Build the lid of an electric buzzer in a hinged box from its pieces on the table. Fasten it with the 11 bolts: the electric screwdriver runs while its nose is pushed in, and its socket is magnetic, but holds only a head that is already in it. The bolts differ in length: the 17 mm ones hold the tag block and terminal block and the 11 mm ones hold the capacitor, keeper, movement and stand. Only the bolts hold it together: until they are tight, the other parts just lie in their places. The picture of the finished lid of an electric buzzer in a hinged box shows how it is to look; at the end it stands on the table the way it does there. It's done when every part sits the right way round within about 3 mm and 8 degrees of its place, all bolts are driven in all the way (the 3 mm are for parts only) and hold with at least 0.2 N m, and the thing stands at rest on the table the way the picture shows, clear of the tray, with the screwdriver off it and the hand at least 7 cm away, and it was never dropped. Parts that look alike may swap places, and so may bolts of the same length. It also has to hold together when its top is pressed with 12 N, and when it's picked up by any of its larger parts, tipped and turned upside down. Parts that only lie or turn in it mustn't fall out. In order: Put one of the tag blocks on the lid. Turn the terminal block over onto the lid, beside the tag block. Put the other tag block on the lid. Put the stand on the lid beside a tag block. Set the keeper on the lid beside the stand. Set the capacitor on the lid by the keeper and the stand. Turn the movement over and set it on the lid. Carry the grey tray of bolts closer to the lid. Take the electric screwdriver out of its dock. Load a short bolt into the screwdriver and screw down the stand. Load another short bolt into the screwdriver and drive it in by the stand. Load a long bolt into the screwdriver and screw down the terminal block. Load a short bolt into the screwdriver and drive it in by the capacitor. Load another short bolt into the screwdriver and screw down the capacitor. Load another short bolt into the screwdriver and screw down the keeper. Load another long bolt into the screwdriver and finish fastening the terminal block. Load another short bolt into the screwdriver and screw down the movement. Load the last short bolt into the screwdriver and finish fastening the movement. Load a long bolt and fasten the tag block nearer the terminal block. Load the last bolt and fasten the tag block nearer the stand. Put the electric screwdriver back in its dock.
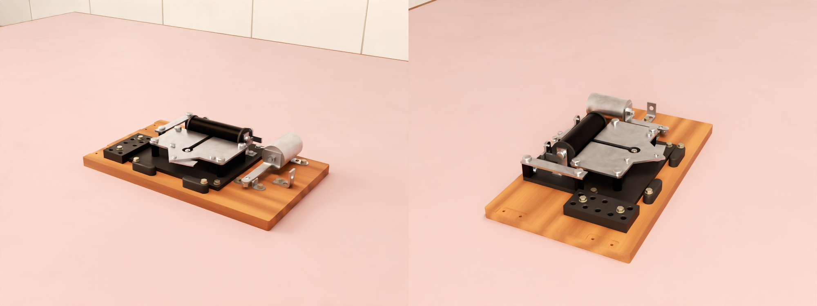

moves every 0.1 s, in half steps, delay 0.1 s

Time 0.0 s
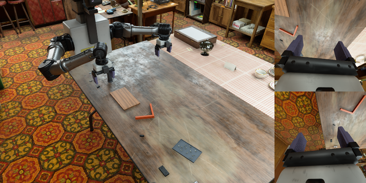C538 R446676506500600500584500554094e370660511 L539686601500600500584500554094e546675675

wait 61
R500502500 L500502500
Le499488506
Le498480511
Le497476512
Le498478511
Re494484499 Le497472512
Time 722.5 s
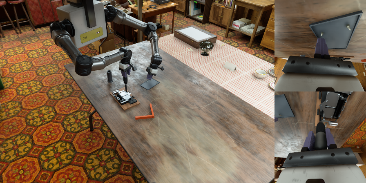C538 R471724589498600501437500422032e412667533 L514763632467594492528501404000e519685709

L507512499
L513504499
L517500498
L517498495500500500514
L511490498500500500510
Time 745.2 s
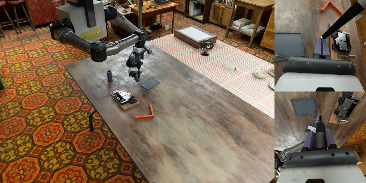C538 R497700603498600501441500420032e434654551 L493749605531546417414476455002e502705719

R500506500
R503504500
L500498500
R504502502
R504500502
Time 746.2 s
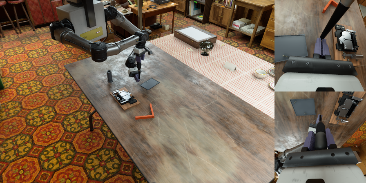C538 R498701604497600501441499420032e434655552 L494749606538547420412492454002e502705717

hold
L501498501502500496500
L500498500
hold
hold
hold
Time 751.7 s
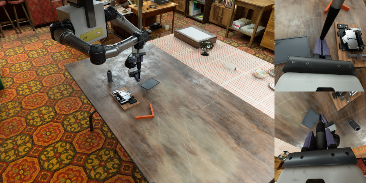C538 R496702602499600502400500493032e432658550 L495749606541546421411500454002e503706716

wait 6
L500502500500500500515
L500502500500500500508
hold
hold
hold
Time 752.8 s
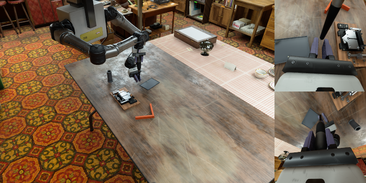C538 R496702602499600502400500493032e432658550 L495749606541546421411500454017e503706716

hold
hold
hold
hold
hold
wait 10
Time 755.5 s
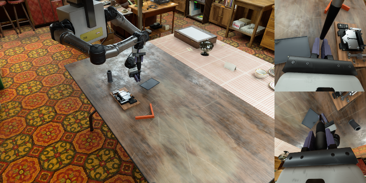C538 R496702602499600502400500493032e432658550 L495749606541546421411500454010e503706716

hold
hold
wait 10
R499484499 L495492510
R497464494 L486484526500498503500
R488466473e484476474 L489484535501496516500
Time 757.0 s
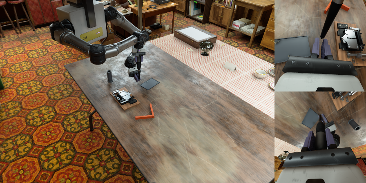C538 R496700602499600502400500493032e432657550 L494748607541546421411500454010e503706716

R474490440 L499494531505492534500
R462512412 L511500520507488548500
R458520405 L514504515511484556500
R458524408 L515508513514482556500
R458524408 L515508513515480554490
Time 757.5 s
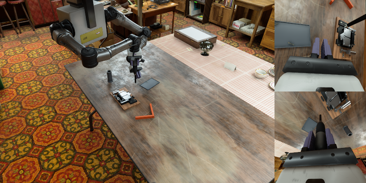C538 R488700584500600502400500493032e422656538 L495748614528564429422472444010e507699722

R458524408e431506450 L518508513517476553500
R458524408 L517506515518474552500
R467532424 L517506515520474550500
R479548451 L515508516521474549500
R489554477 L515506516524472546500
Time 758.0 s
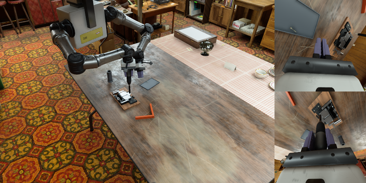C538 R478708562500600502400500493032e405659526 L498749618508583444455453424000e513692721

R495552491 L515506516527470543500
R501540499 L517504515528468542500
R501528501 L517504515530468541500
R501514501 L514504515533468538500
R500506500 L514504515536466535500
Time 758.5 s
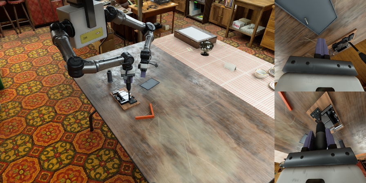C538 R477719561499600502400500493032e402665526 L502751622486593466496465406000e516688717

L516506517536466532500
L518510516536466529500
L512524513532474522500
L507540507521484513500
L504544504511492506500
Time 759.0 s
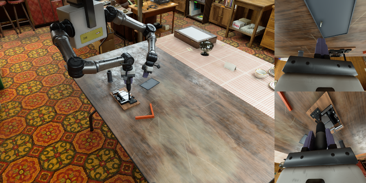C538 R477720561499600502400500493032e402666526 L506754626469594488527497404000e517689710

L501534501
L500520500500500500500
hold
hold
hold
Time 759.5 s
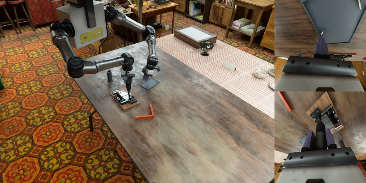C538 R477720561499600502400500493032e402666526 L506761626467594490529500404000e516692708

hold
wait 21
R500500500
R500502500
R500504500
R500504500
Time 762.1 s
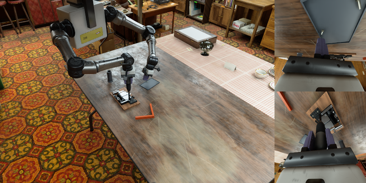C538 R477720561499600502400500493032e402666526 L506760626467594490529500404000e516692708

R500506500
R500508500
R500508500
R500508500
R500498500
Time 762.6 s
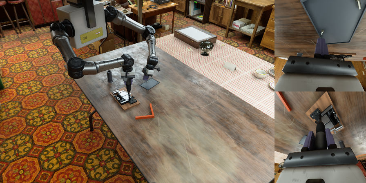C538 R477722561499600502400500493032e402667526 L506760626467594490529500404000e516692708

hold
hold
hold
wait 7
R503498500
R504500499
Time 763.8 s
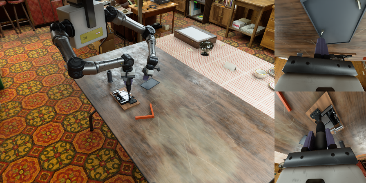C538 R477722561499600502400500493032e402667526 L506760626467594490529500404000e516692708

R504500499
hold
R497498500500500497500
R491498503
hold
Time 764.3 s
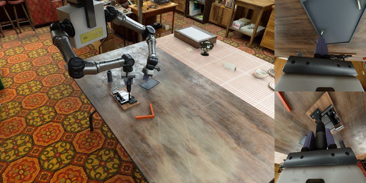C538 R477722561499600502400499493032e402667527 L506760626467594490529500404000e516692708

R497500503
R503500503
R504500504
R504498504
hold
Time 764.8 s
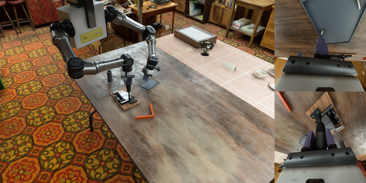C538 R477722561500600501400500493032e402667526 L506760626467594490529500404000e516692708

R500500497
R497500491
hold
hold
hold
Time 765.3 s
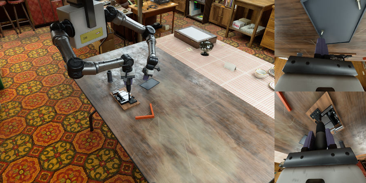C538 R477722560500600503400500493032e401668526 L506760626467594490529500404000e516692708

R500498503
R501500504
hold
hold
R500500500
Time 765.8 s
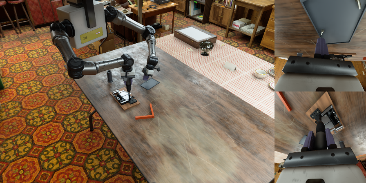C538 R477722561500600502400500493032e402668526 L506760626467594490529500404000e516692708

hold
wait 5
R498500504
hold
R498500504
R501500501
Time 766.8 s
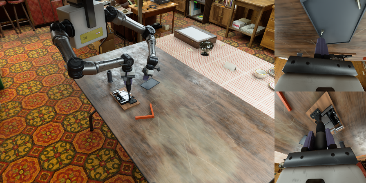C538 R477722561500600501400500493032e402668526 L506760626467594490529500404000e516692708

R503500494
R505500490
hold
R500500497
R496500501
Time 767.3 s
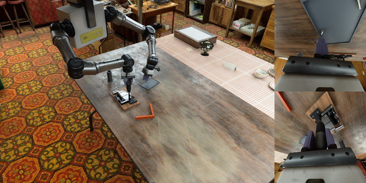C538 R477722560499600503400500493032e402668526 L506760626467594490529500404000e516692708

R493500501
hold
R500500500
R507500502
R508500503
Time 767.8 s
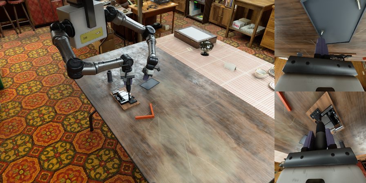C538 R477722560501600503400501493032e401668526 L506760626467594490529500404000e516692708

hold
hold
R499500499
hold
R499500499
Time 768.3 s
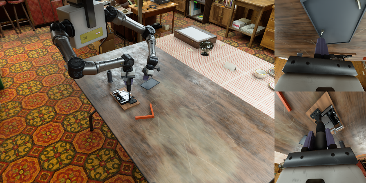C538 R477722561499600502400500493032e402668527 L506760626467594490529500404000e516692708

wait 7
R500500500
R499502499
R497502494
hold
hold
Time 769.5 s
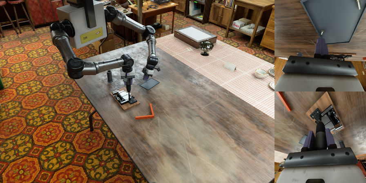C538 R477722560500600503400501493032e401668526 L506760626467594490529500404000e516692708

R501502504
R504502510
hold
R503502506
R503502500
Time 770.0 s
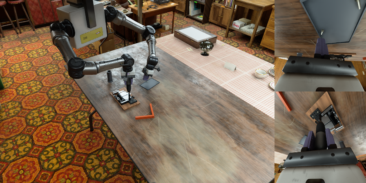C538 R477722561499600501400500493032e402668527 L506760626467594490529500404000e516692708

R504502496
R504502496
hold
R496502501
R490502504
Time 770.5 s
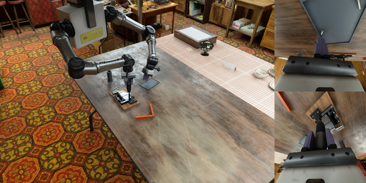C538 R477722561499600503400499493032e403668527 L506760626467594490529500404000e516692708

R490502504
hold
R501502501
R504502499
hold
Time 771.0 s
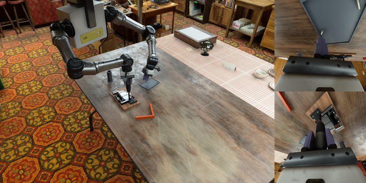C538 R477722561501600502400501493032e401668526 L506760626467594490529500404000e516692708

hold
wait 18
R501504501
R501512501
R500518500
hold
